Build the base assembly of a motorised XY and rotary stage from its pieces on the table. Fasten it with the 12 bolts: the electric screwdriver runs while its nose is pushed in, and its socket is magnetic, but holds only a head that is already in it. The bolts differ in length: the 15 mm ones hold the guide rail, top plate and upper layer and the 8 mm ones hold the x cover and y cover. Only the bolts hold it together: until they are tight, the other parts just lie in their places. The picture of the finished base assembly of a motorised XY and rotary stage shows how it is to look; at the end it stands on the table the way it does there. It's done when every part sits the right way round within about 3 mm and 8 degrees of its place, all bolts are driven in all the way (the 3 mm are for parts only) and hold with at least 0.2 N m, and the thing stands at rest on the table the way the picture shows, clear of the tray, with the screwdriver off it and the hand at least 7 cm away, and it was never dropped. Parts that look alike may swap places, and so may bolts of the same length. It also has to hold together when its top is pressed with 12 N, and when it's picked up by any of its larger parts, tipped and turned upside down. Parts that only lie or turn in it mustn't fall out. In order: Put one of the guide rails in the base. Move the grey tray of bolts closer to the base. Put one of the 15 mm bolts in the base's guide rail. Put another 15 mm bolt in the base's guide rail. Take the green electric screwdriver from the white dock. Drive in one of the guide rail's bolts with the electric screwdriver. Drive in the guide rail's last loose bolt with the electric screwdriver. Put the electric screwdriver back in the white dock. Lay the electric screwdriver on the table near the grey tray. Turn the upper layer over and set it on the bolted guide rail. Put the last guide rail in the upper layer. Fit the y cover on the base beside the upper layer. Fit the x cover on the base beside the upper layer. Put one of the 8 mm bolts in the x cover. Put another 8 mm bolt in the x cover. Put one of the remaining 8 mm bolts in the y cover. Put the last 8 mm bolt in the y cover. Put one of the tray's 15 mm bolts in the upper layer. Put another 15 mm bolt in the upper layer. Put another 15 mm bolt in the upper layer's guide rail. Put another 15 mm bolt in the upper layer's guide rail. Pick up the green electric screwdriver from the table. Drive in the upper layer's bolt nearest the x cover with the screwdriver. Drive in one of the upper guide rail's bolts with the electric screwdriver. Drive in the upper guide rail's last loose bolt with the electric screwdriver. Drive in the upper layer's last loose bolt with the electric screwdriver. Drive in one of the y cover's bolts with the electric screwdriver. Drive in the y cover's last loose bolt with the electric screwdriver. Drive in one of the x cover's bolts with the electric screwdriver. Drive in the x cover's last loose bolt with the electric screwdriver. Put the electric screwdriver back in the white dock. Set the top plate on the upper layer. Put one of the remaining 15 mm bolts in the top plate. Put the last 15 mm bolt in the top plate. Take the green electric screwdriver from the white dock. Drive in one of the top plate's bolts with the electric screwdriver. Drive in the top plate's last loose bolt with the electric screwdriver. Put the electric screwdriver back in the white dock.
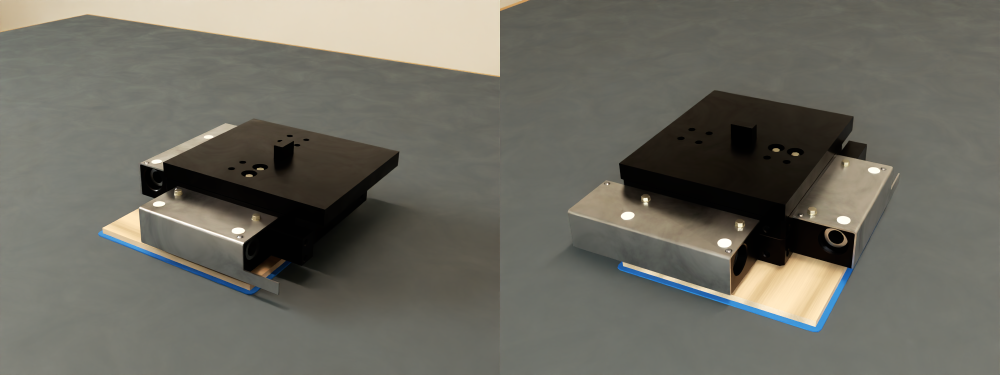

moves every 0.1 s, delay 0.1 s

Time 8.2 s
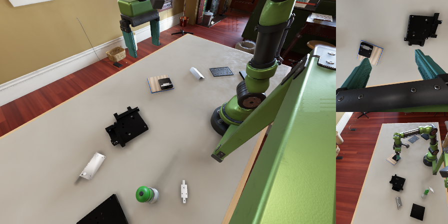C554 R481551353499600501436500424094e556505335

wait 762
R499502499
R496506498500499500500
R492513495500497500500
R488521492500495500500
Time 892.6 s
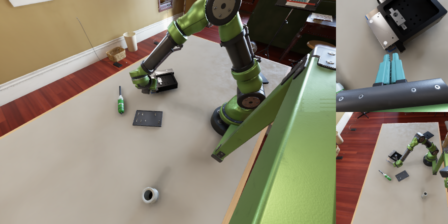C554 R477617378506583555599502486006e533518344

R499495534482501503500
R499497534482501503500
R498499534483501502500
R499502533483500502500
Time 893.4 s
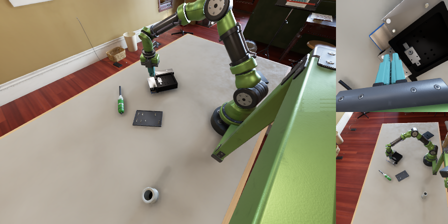C554 R477616406500600507598501483006e540527372

R499508505
R500506502500500500500
hold
R500501500
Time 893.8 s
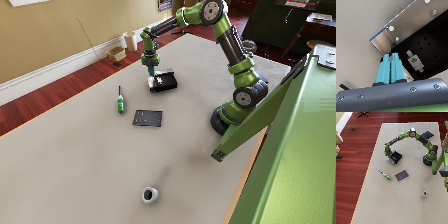C554 R476619410499600501598501483006e540531376

hold
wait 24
R500501500
hold
R501501500
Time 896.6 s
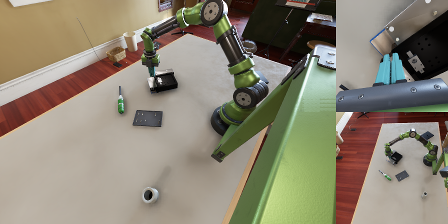C554 R476620410499600501598501483006e540531376

R501501500
hold
hold
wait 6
R500502500
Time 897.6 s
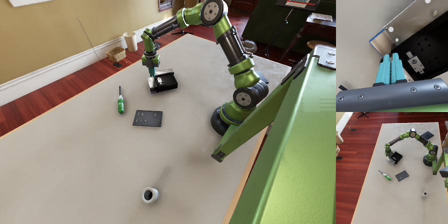C554 R477620410499600501598501483006e540531376

R500504500
hold
R500501500
hold
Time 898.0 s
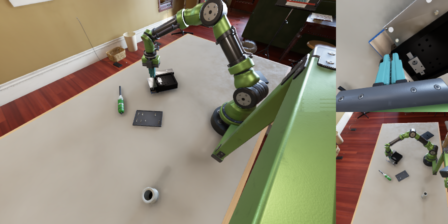C554 R477621410499600501598501483006e540531376

hold
hold
hold
hold
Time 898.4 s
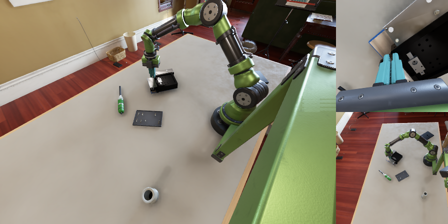C554 R477621410499600501598501483006e540531376

hold
R500500500500500500515
R500500500500500500504
hold
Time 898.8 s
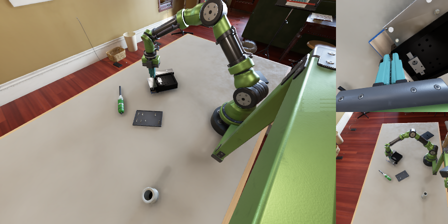C554 R477621410499600501598501483006e540531376

hold
hold
hold
hold
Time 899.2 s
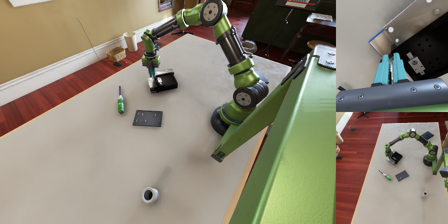C554 R477621410499600501598501483010e540531376

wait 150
R500498500
R500495500
R500492500
R500490499
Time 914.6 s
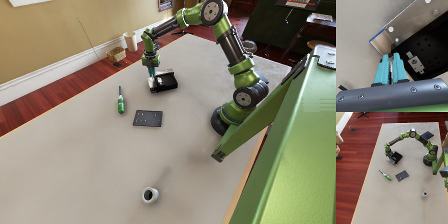C554 R477620410499600501598501483010e540531376

R500488496501500500500
R499489491504499500500
R499492483508499500500
R499495475511499499500
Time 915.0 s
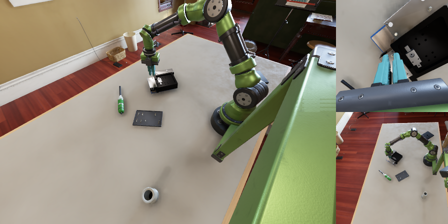C554 R476615407499600506599502483010e541528373

R498499468514498499500
R497502464516498499514
R498502462517498499500
R498502461517498499500
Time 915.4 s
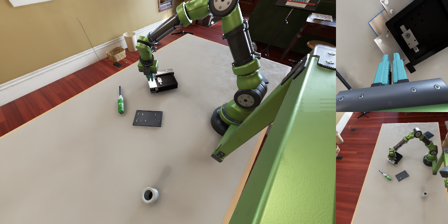C554 R475615392500596528599504487010e540520360

R498502462517498499500
R498503462517498499500
R498504462517498498500
R498504462517498498500
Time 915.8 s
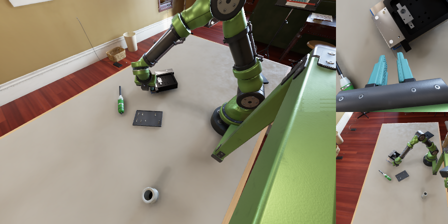C554 R474616375499586551600506492024e535517345

R499504461517499498500
R498503461517499498500
R498504461517498498500
R498505461517498498500
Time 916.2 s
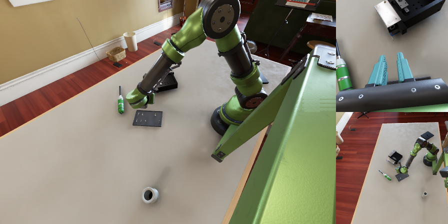C554 R474618355500567574600504496024e525523326

R498506460517499498500
R498506461516499498500e482528466
R498508464515499498500e482530474
R498510470513499498500e483530480
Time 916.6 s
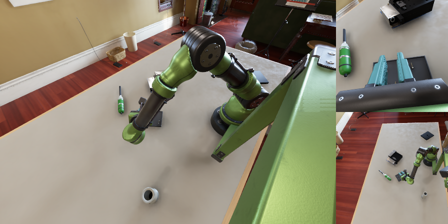C554 R473620340500549587600502498024e519531314

R499511479509499498500e487526487
R500511487505500499500
R500508495e493512499
R500505499501500500500
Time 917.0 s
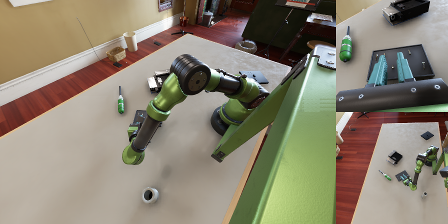C554 R472625332501538592600501499024e513543308

hold
hold
hold
R500500500
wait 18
R500500500500500500486
hold
R499501500
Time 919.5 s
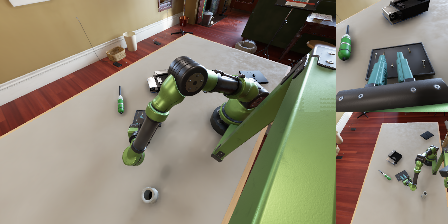C554 R472626332501538592600501499024e512544308

R499502501
R499502501500501500500
R499502502500502500500
R499503502
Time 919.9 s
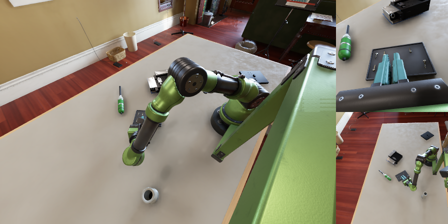C554 R472626332501538592600501498010e512545308

R499503501500501500500
R499503501500501500500
R500503501500501500500
R500503501
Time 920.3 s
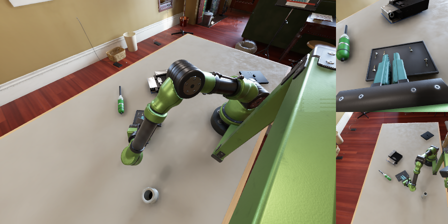C554 R471628333503538592600501496010e511546308

R500504500
R500504500
R500503500
R500502500
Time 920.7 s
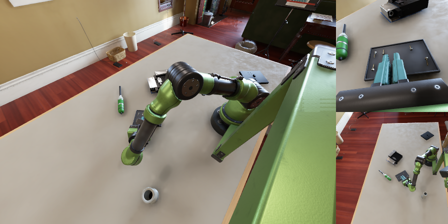C554 R472629333504538592600501496010e510548308

hold
hold
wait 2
Re510498476
hold
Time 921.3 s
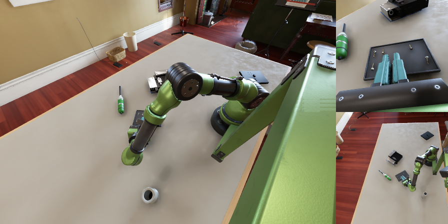C554 R471630333503538592600501496010e510548308

hold
hold
R500501500500500500490
hold
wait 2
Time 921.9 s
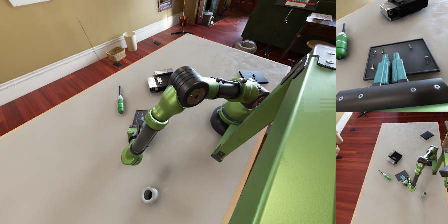C554 R472630333504538592600501496010e513547302

hold
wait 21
R500499500
R500497500e499497505
R500494503498500500500
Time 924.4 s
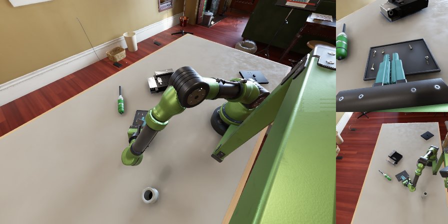C554 R472630333504538592600501496006e513547302

R501489508496500500500e501485520
R502485514492500499500
R504484521488500499500
R505485526485499499500
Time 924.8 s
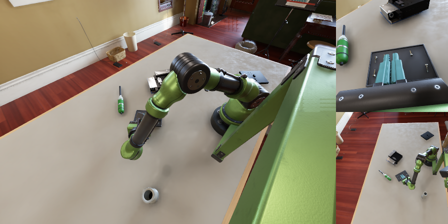C554 R472625336504544590600500496006e514541310

R505488530484499499500
R505491531483499499500
R504492531482499500500e523475541
R504492531482499500500
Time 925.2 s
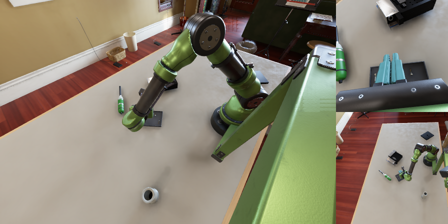C554 R474620349503564577600498498006e522526326

R505493531482499499500
R505494530482498499500
R504495530482498500500
R504495531482498500500
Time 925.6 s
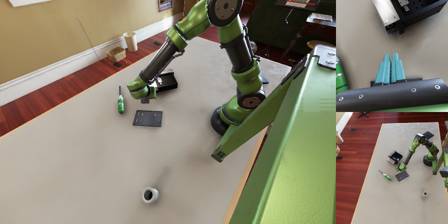C554 R476616363502583556600497501006e533518342

R504495531482498500500
R505496530482498501500
R505498530483498501500
R505501529483498500500
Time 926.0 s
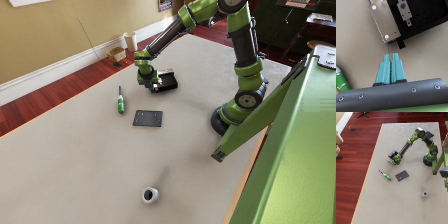C554 R478614376500595532600498505006e542516354

R505504527483498500500
R504507524486498500500
R504510518489499500500
R503510511493499501500
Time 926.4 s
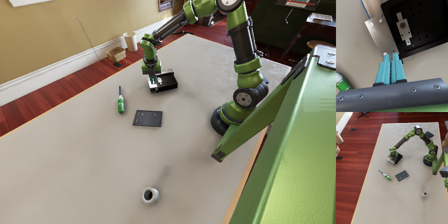C554 R480616388500600508600500508006e546520367

R501509506
R500506502499500500500
R500504500
hold
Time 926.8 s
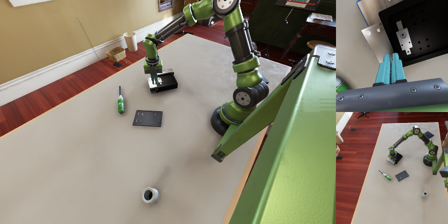C554 R481620392499600501600501509006e546523371

hold
hold
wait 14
R500500501501500500500
R500501501501500501500
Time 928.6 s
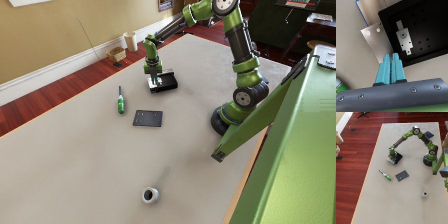C554 R481620392499600501600501509006e546523371

R501501500501500501500
R501501500501500501500
hold
hold
